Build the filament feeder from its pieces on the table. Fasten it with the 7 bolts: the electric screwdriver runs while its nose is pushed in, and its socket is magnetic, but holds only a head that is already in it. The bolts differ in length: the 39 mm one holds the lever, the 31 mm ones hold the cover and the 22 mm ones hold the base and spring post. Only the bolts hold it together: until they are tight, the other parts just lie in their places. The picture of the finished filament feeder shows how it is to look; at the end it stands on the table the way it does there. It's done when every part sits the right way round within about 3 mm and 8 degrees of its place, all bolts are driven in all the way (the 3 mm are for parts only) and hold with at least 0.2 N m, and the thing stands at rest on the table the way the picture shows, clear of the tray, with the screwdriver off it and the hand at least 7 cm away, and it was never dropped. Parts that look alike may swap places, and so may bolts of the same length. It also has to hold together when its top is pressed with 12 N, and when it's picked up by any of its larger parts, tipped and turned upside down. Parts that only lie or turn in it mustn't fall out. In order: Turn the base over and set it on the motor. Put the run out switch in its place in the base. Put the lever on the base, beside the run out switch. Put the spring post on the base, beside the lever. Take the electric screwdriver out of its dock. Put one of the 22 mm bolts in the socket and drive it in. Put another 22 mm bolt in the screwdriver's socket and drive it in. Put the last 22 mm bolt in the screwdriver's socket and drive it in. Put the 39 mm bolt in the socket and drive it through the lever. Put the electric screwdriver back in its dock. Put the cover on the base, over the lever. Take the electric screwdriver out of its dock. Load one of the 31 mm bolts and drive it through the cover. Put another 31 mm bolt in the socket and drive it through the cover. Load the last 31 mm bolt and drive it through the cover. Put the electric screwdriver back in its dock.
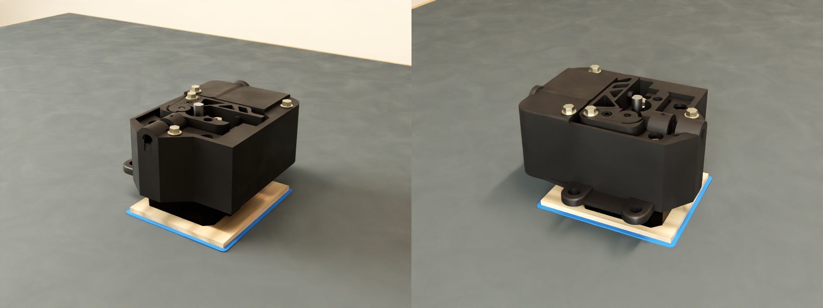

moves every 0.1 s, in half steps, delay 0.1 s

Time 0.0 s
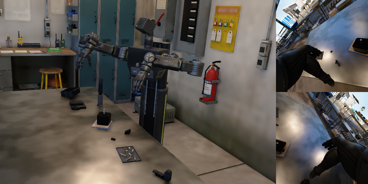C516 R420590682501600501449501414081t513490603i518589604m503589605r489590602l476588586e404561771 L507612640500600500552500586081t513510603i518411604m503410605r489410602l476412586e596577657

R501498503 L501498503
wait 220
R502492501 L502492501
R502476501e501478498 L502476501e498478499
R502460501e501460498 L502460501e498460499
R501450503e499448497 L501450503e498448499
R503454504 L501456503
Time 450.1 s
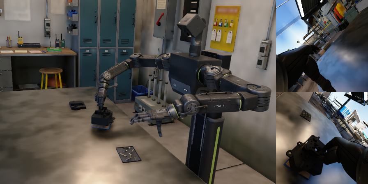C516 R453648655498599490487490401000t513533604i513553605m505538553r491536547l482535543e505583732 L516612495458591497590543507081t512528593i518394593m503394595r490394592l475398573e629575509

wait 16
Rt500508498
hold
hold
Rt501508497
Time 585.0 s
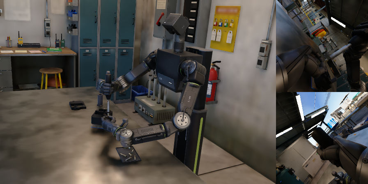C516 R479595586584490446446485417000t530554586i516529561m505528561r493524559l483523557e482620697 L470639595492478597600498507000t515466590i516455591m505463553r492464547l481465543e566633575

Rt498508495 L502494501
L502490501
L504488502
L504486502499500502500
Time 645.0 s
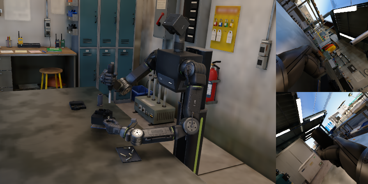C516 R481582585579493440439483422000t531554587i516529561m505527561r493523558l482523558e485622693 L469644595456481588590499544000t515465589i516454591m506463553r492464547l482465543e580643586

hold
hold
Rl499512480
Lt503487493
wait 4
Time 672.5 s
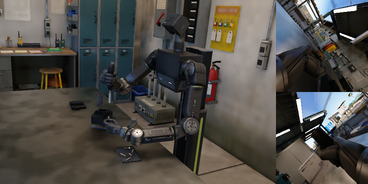C516 R481582585579493440439483422000t531554585i516529561m505527561r493523558l482523558e485622693 L469644595456481588590499544000t515465590i516455591m506463553r492464547l482465543e580643586

Lt502493498i503512490
Lt501496499i502508494m500500501r500500501
Lt500497499i501506495m500500502r500500502l500501501
Lt500499500i501503498m500500503r500501503l500501502
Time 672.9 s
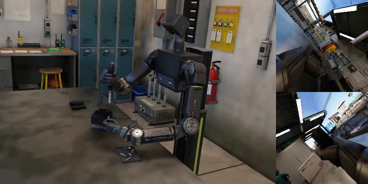C516 R481582585579493440439483422000t531554585i516529561m505527561r493523558l482523558e485622693 L469644595456481588590499544000t515466590i516455591m506463553r492464547l482465543e580643586

Lt500499499i501504497m500501504r500501503l501501503
Lt500498499
Lt500497498i501505496
Lt500495498i501506496
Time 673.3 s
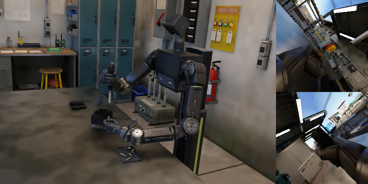C516 R481582585579493440439483422000t531554585i516529561m505527561r493523558l482523558e485622693 L469644595456481588590499544000t515466590i516454591m506464557r492465551l482466546e580643586

Li501507496
Lt501494498
Ri502508481 Lt501493497i502508495m500499499l500500499
Li502509494r500500499
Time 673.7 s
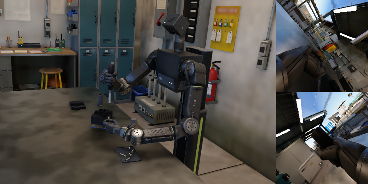C516 R481582585579493440439483422000t531554585i516529561m505527561r493523558l482523558e485622693 L469644595456481588590499544000t515466590i516454591m506464557r492465551l482466546e580643586

Lt501492496
Rl499512480 Li501510493m500500499
Lt501491495r500499499
Lt501490495i502511492l500499499
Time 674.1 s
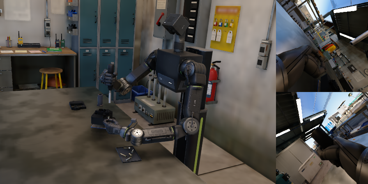C516 R481582585579493440439483422000t531554585i517529561m505527561r493523558l482523558e485622693 L469644595456481588590499544000t515466590i516455591m506463556r492465550l482466545e580643586

Rr499513484 Lt502490494m500500499
Lt502489494i503512491r500500499
Lt502488493m500500499
Li503513490m500500499l500500499
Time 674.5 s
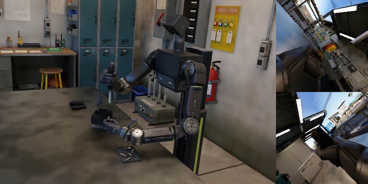C516 R481582585579493440439483422000t531554585i517529561m505527561r493524558l483523558e485622693 L469644595456481588590499544000t515466590i516455591m506463555r492465549l482465544e580643586

Lt502487493r500499499
Ri501509481 Lt502487492i503514489m500500499
Rm499511485 Lt502486492
Lt502486491m500499499r499500499
Ll500499499
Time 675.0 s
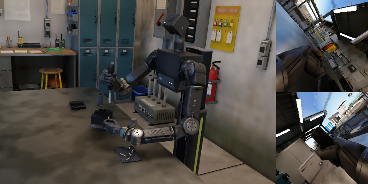C516 R481582585579493440439483422000t531554585i516529561m504527561r493524558l483523558e485622693 L469644595456481588590499544000t515465590i516455591m506463554r492464548l482465544e580643586

hold
hold
Rm500511485
hold
hold
hold
Rr498513483
hold
hold
hold
hold
hold
hold
hold
hold
hold
hold
hold
Rt498508495
Rl498511481
hold
hold
hold
hold
Rl499511480
hold
hold
hold
hold
hold
hold
hold
Rm500511485
hold
hold
hold
hold
Rl499512480
hold
hold
Ri501509481r499513483
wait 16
Rt497509495
hold
hold
Rl499511480
hold
Rr498513483
hold
hold
hold
hold
hold
hold
hold
R501506503 L502494501498500499500
R500524504 L502486501495496497500
R499544506t498509494 L502478501494494495500
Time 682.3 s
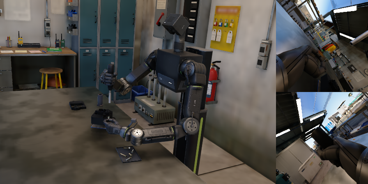C516 R481583585579493440439483422000t530554586i516529561m505527561r493523558l482523558e485622693 L469644595456481588590499544000t515465590i516455591m506462553r491464547l482465543e580643586

R497558507 L503480499494494495500
R497560507 L504484500495496496500
R497546505 L504488502e505492485
R500528504
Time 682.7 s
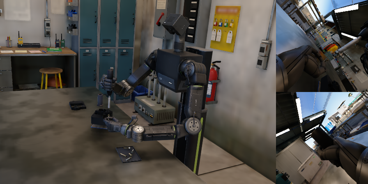C516 R480591585579493440439483422000t531554586i516529561m505527561r493523558l482523558e489627693 L469641595453485587588498547000t515465590i516455591m506462553r491464547l482465543e583642583

R501514503 L501494503
R504508502
hold
hold
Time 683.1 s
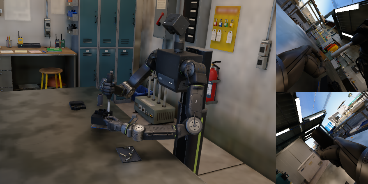C516 R480595586579493440439483422000t531554586i516529561m505527561r493523558l482523558e491628693 L470640595453486587588498547000t515465590i516455591m506462553r491464547l482465543e583641582

R501498503
Rl498511480
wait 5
Rl499511479
hold
Rm499511486l500512479
hold
hold
hold
hold
Rl498511479
Rm500511485
hold
Rr499513484
hold
hold
hold
Ri502508481m500511485
hold
Rl499512480
hold
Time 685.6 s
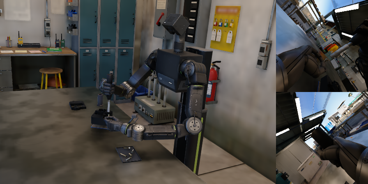C516 R480596586579493440439483422000t531554586i516529561m505528561r493523558l482523558e491629693 L470640595453486587588498547000t515465590i516455591m506462553r491464547l481465543e583641582

hold
hold
hold
hold
hold
hold
hold
hold
Ri501509481r498513483
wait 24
Li503515488
hold
hold
Rr499513483
Rm500511484
hold
hold
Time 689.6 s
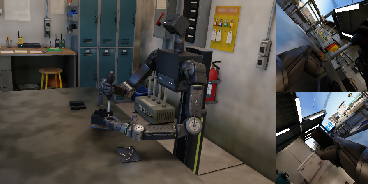C516 R480596586579493440439483422000t531554586i516529561m505527561r493523558l482523558e491629693 L470640595453486587588498547000t515465590i516455591m506462553r491464547l482465543e583641582

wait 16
Rm499511485
Rr498513484
L499496502
Rm500511485 L499494502
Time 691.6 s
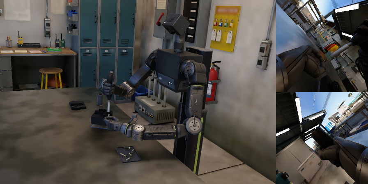C516 R480596586579493440439483422000t531554586i516529561m504527561r493524558l482523558e491629693 L470640595453486587588498547000t515465590i516455591m506462553r491464547l482465543e583641582

L499490502
L501488503
L500486504
L500484504
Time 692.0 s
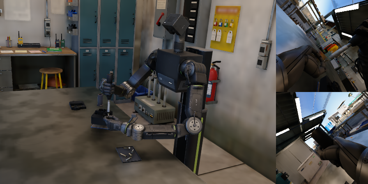C516 R480596585579493440439483422000t531554586i516529561m505527561r493524558l482523558e491629693 L469639595453486587588498547000t515465590i516455591m506462553r491464547l482465543e583641581

L501486503
L501490503500502500500
hold
L501494503
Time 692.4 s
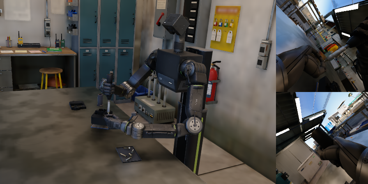C516 R480596586579493440439483422000t531554586i516529561m505527561r493524558l482523558e491629693 L469637595453486587588498547000t515465590i516455591m506462553r491464547l482465543e583640580

hold
hold
L502496501
L504496502499490497500
L503496504502478492500i503514489
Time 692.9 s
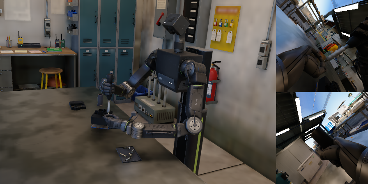C516 R480595585579493440439483422000t531554586i516529561m505527561r493524558l482523558e491628693 L469637595453486587588498547000t515465590i516455591m506462553r491464547l482465543e583640580

L503496504503486495500
Ri501509481 L501496503499506502500
L499498502497526510500
L496498500496534513500
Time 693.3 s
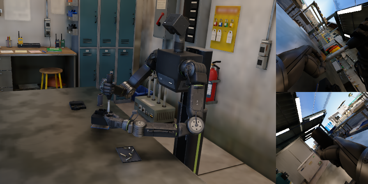C516 R480596586579493440439483422000t531554586i516529561m505527561r493523558l482523558e491628693 L469636595450486585586496550000t515465590i516455591m506462553r491464547l481465543e585640580

Rr499513483 L498498499496520509500
L501496503500496500500
L505496504501484494500
hold
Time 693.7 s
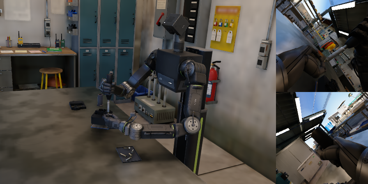C516 R480596585579493440439483422000t531554586i516529561m505527561r493523558l482523558e491628693 L469636595457486589590500543000t515465590i516455591m506462553r491464547l482465543e581640580

L503496504
hold
hold
hold
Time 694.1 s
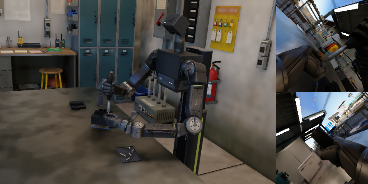C516 R480596586579493440439483422000t531554586i516529561m505527561r493523558l482523558e491628693 L469636595454486587588498547000t515465590i516455591m506462553r491464547l481465543e583640580

hold
hold
hold
hold
Rr498513483
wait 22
Rm500511485r499513484
hold
hold
hold
hold
hold
hold
hold
hold
hold
hold
hold
hold
hold
hold
hold
Rm500511486
hold
hold
hold
hold
Rr498513483
hold
Rl499512481
Rm500511485
Ri502508481
hold
hold
Lt502491495i502509494
Lt500498499i500502499
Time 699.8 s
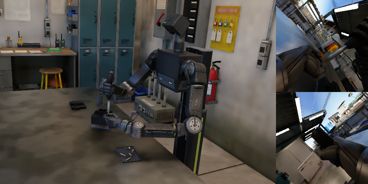C516 R480596586579493440439483422000t531554586i517529561m505528561r493523558l483523558e491628694 L469636595454486587588498547000t515465590i516455591m506462553r491464547l481465543e583640580

Rl498511480 Lt500501500i500499500
Lt500502500i500498500
Lt500502500i500498500
Lt500503500i500497500
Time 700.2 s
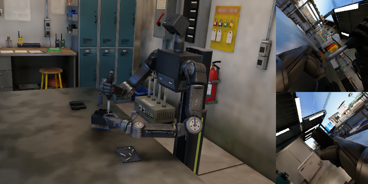C516 R480596586579493440439483422000t531554586i517529561m505528561r493523558l482523558e491628694 L469636595454486587588498547000t515467590i516453591m506462553r491464547l481465543e583640580

Lt499508501i499493500m500501503r500500501l500501502
Lm500500505r501503503
Ri501509481 Lt500506500r500502505l501502505
Lm500500505r500501503l500501502
